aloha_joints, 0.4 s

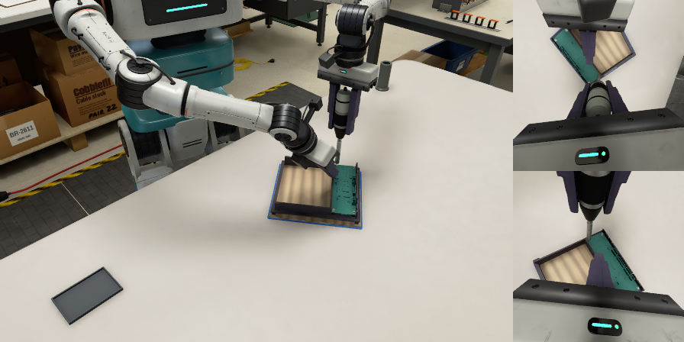R joints 74 -8 -98 50 -67 50 -61, 468 226 55, -12 61 -78, 96 26 6, 0. L joints 73 59 -71 113 83 -97 -12, 423 272 150, 1 -1 -100, -90 -45 -1, 37. Torso joints 354. Base. Camera 1157 -319 718, -71 35 -61, 45 89 -1
[1.272, 1.024, -1.242, 1.966, 1.448, -1.689, -0.201, 0.29, 1.290, -0.148, -1.704, 0.877, -1.172, 0.864, -1.060, 0.00, 0.354, 0.000, 0.000, 0.000]

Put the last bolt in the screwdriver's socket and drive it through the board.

[1.270, 1.023, -1.242, 1.955, 1.447, -1.687, -0.213, 0.16, 1.278, -0.160, -1.708, 0.853, -1.174, 0.864, -1.072, 0.00, 0.354, 0.000, 0.000, 0.000]
